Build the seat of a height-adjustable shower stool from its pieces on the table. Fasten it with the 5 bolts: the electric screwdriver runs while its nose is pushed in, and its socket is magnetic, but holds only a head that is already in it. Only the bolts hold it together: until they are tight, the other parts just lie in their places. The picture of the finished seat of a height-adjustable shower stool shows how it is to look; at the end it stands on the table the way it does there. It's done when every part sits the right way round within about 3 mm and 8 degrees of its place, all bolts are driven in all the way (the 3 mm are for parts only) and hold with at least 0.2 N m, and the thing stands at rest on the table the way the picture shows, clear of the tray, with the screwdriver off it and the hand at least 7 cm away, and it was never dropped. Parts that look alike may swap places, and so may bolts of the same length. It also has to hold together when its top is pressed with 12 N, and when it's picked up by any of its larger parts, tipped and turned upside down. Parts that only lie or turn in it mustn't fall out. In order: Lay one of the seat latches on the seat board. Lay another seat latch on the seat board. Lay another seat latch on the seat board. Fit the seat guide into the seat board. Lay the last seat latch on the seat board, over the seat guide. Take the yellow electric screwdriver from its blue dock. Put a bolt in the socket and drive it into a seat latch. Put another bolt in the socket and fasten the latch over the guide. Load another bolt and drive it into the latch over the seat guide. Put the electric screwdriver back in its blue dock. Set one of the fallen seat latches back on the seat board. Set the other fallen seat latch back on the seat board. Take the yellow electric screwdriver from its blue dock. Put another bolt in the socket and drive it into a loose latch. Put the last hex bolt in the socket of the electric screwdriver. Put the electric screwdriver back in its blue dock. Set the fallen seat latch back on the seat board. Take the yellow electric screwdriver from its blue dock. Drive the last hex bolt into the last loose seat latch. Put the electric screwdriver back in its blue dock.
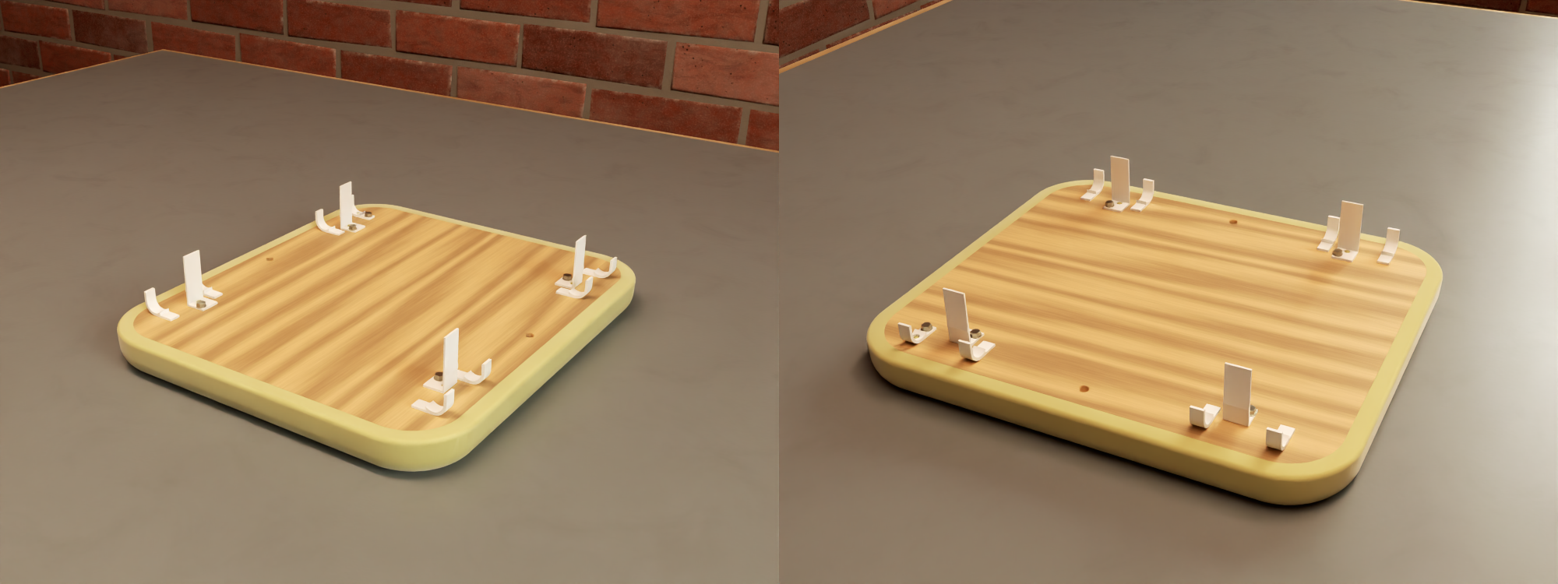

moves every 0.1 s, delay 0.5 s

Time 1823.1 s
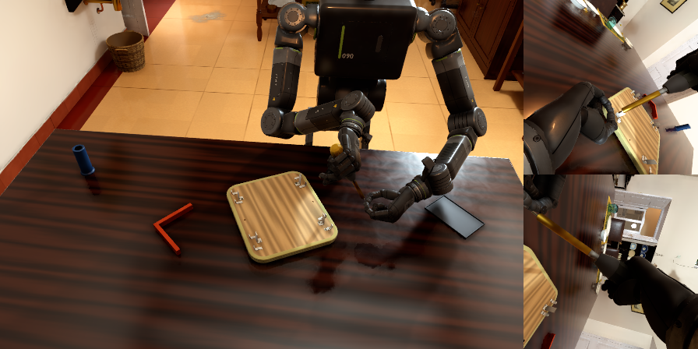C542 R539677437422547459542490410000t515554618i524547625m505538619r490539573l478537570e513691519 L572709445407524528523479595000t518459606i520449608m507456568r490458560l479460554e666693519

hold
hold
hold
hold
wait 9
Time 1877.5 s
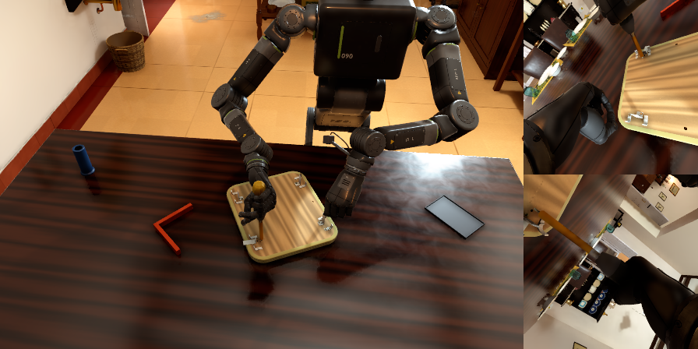C542 R488689414442504419581506442000t515555618i525548625m505538619r490539573l478537570e472684541 L550709438500600499558501582000t518459606i520449608m507456568r490458560l479460554e637667487

hold
Ri495489495
hold
Rt501510495
Ri497488495
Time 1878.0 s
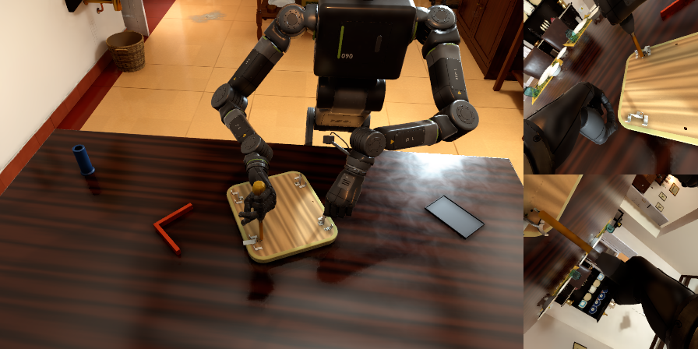C542 R488689414442504419581506442000t515554618i525548625m505538619r490539573l478537570e472684541 L550709438500600499558501582000t518459606i520449608m507456568r490458560l479460554e637667487

hold
Ri496489495
Ri495491496
hold
Ri497489495
Ri496490496
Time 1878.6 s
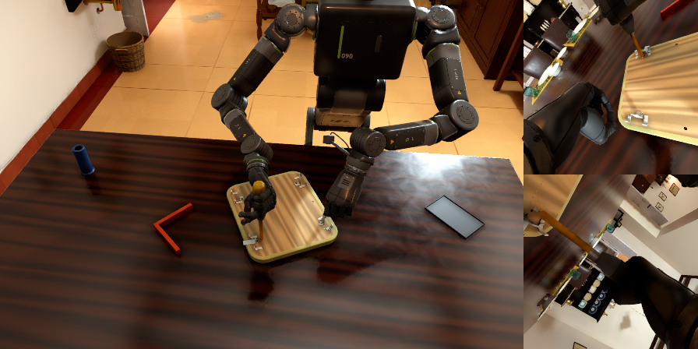C542 R488689414442504419581506442000t515554618i525547625m505538619r490539573l478537570e472684541 L550709438500600499558501582000t518459606i520449608m507456568r490458560l479460554e637667487

Ri495492497
hold
Ri495489495
hold
hold
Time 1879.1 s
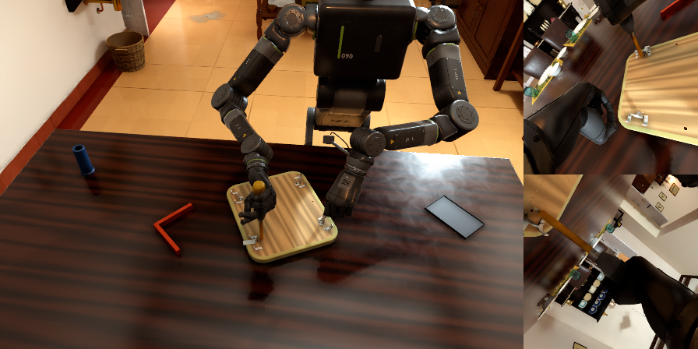C542 R488689414442504419581506442000t515555618i526546624m505538619r490539573l478537570e472684541 L550709438500600499558501582000t518459606i520449608m507456568r490458560l479460554e637667487

hold
hold
hold
hold
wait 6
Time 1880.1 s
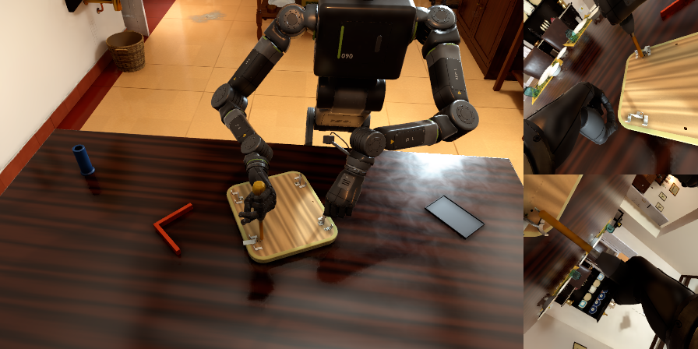C542 R488689414442504419581506442000t515555618i523547625m505538619r490539573l478537570e472684541 L550709438500600499558501582000t518459606i520449608m507456568r490458560l479460554e637667487

hold
hold
hold
hold
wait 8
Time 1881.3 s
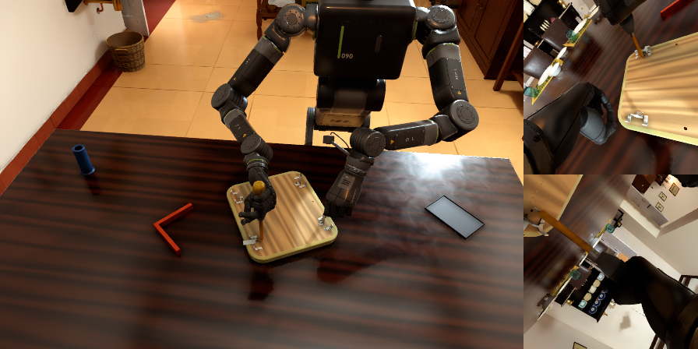C542 R488689414442504419581506442000t515555618i523547625m505538619r490539573l478537570e472684541 L550709438500600499558501582000t518459606i520449608m507456568r490458560l479460554e637667487

hold
hold
hold
hold
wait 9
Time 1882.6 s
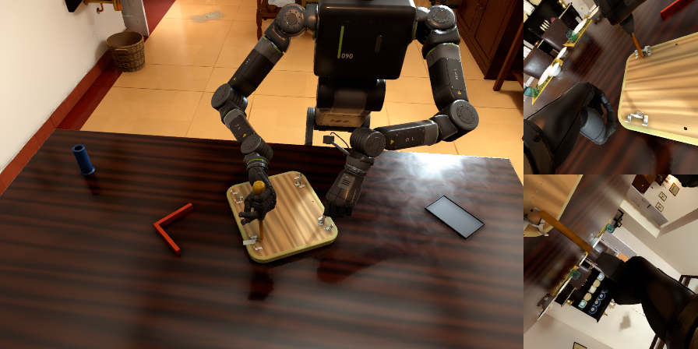C542 R488689414442504419581506442000t515555618i523547625m505538619r490539573l478537570e472684541 L550709438500600499558501582000t518459606i520449608m507456568r490458560l479460554e637667487

hold
hold
hold
hold
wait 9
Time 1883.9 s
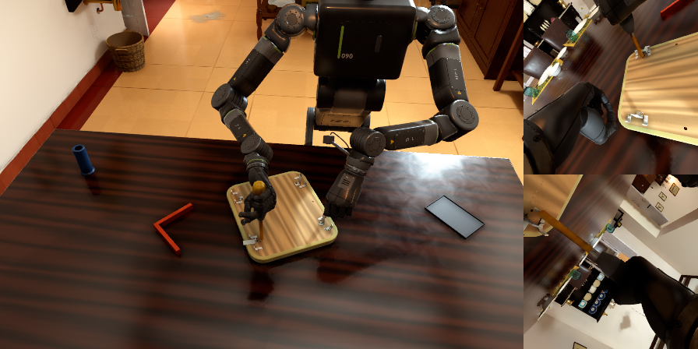C542 R488689414442504419581506442000t515555618i523547625m505538619r490539573l478537570e472684541 L550709438500600499558501582000t518459606i520449608m507456568r490458560l479460554e637667487

hold
hold
hold
hold
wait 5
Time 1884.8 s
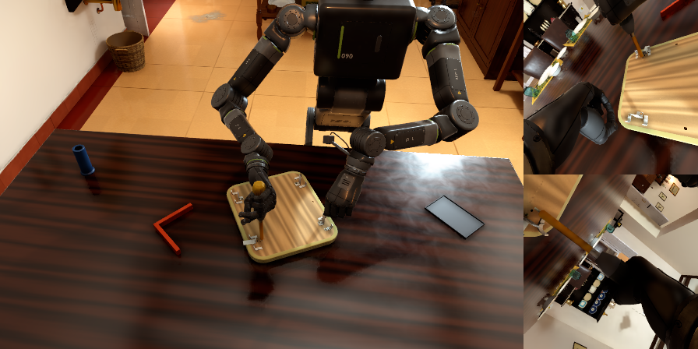C542 R488689414442504419581506442000t515555618i523547625m505538619r490539573l478537570e472684541 L550709438500600499558501582000t518459606i520449608m507456568r490458560l479460554e637667487

hold
hold
hold
hold
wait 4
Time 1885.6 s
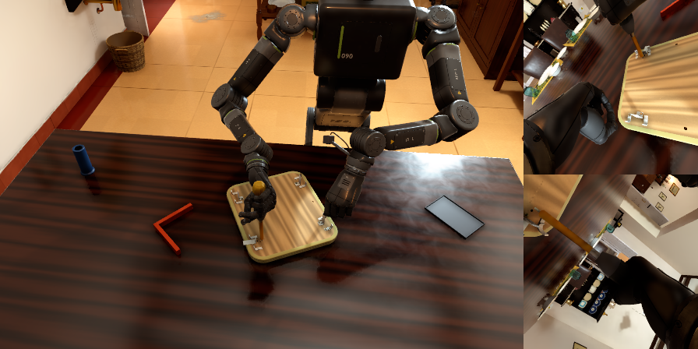C542 R488689414442504419581506442000t515555618i523547625m505538619r490539573l478537570e472684541 L550709438500600499558501582000t518459606i520449608m507456568r490458560l479460554e637667487

hold
hold
hold
hold
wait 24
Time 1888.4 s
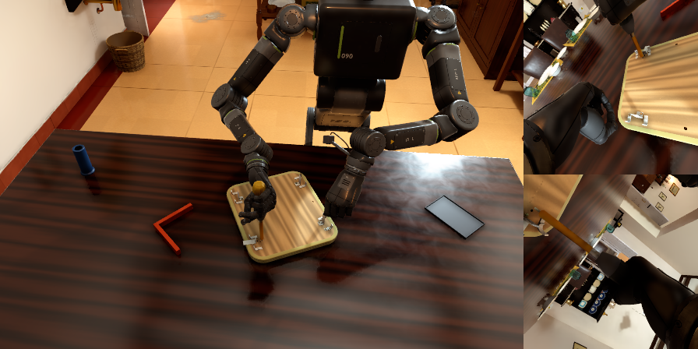C542 R488689414442504419581506442000t515555618i523547625m505538619r490539573l478537570e472684541 L550709438500600499558501582000t518459606i520449608m507456568r490458560l479460554e637667487

hold
hold
hold
hold
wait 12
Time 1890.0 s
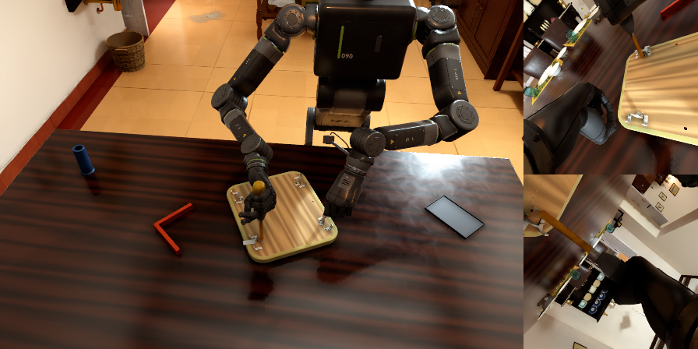C542 R488689414442504419581506442000t515555618i523547625m505538619r490539573l478537570e472684541 L550709438500600499558501582000t518459606i520449608m507456568r490458560l479460554e637667487

hold
hold
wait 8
Rt502511494
hold
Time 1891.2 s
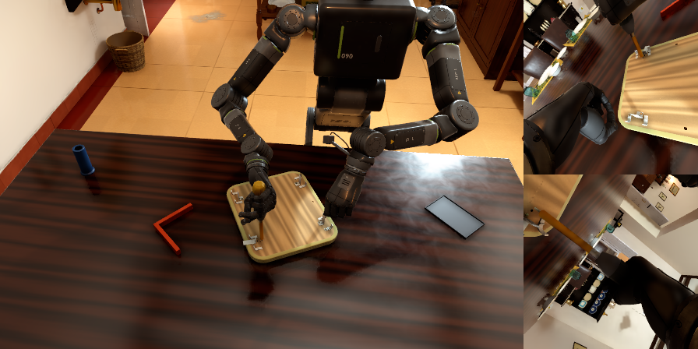C542 R488689414442504419581506442000t515555618i523547625m505538619r490539573l478537570e472684541 L550709438500600499558501582000t518459606i520449608m507456568r490458560l479460554e637667487

hold
hold
hold
hold
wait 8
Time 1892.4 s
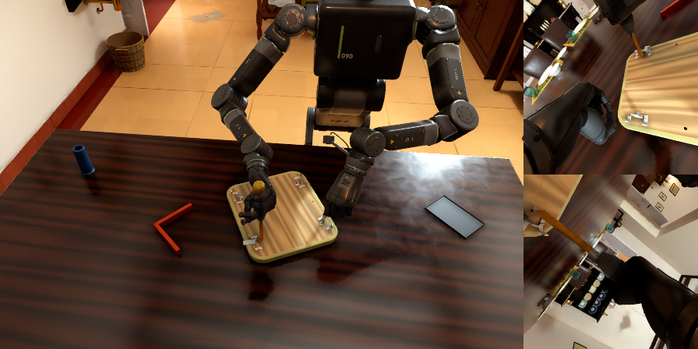C542 R488689414442504419581506442000t515555618i523547625m505538619r490539573l478537570e472684541 L550709438500600499558501582000t518459606i520449608m507456568r490458560l479460554e637667487

hold
hold
hold
hold
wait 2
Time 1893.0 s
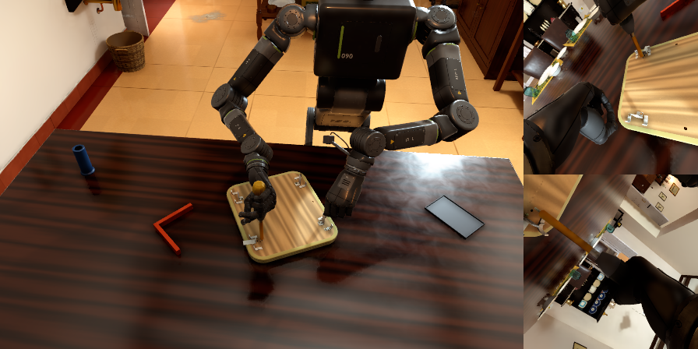C542 R488689414442504419581506442000t515555618i523547625m505538619r490539573l478537570e472684541 L550709438500600499558501582000t518459606i520449608m507456568r490458560l479460554e637667487

R501494501
R501484501
R501474502
R502470502
R501471501
R501476500
R501482501
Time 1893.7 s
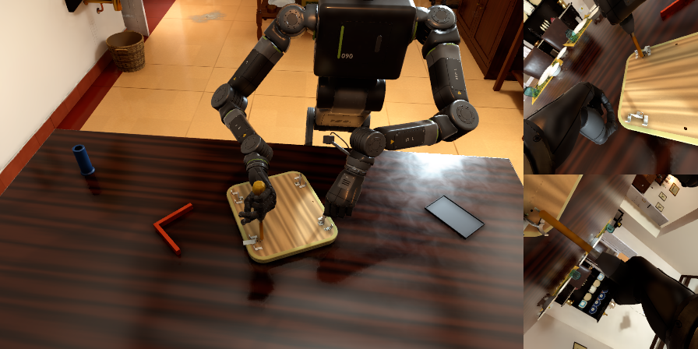C542 R488688414442504419581506442000t515555618i523547625m505538619r490539573l478537570e472684540 L550709438500600499558501582000t518459606i520449608m507456568r490458560l479460554e637667487

hold
hold
R501498501
hold
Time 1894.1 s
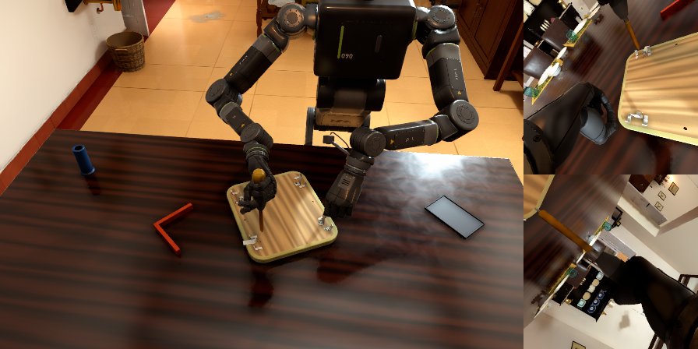C542 R488678415442504419581506442000t515555618i523547625m505538619r490539573l478537570e467678538 L550709438500600499558501582000t518459606i520449608m507456568r490458560l479460554e637667487

hold
hold
hold
hold
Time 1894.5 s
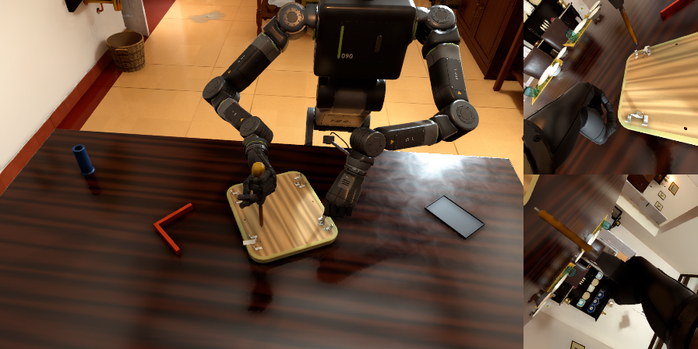C542 R488674415442504419581506442000t515555618i523547625m505538619r490539573l478537570e466676538 L550709438500600499558501582000t518459606i520449608m507456568r490458560l479460554e637667487

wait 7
B499496500
B497490500
B495483500
B492477500
B490470500
B489464500
B487459500
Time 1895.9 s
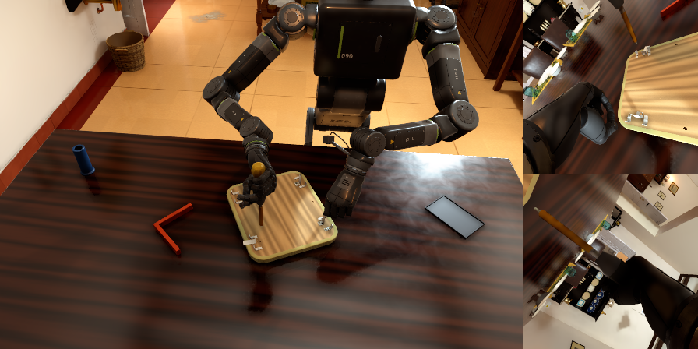C542 R487674415442504419581506442000t515555618i523547625m505538619r490539573l478537570e465676538 L550709438499600499558501582000t518459606i520449608m507456568r490458560l479460554e636667487

B485454500
B484449500
B483445500
B482441500
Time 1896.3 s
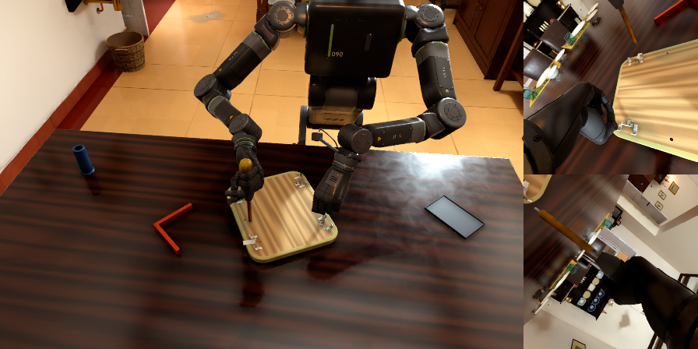C542 R478674419442504419581506442000t515555618i523547625m505538619r490539573l478537570e456676542 L540709442499600499558501582000t518459606i520449608m507456568r490458560l479460554e627667492

B481439500
B480438500
B480436500
B480436500
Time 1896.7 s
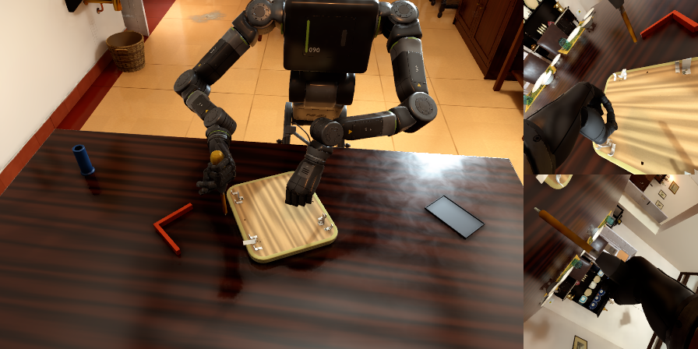C542 R459674427442504419581506442000t515555618i523547625m505538619r490539573l478537570e437676550 L522709450499600499558501582000t518459606i520449608m507456568r490458560l479460554e609667500

B480436500
B480438500
B480438500
B482441500
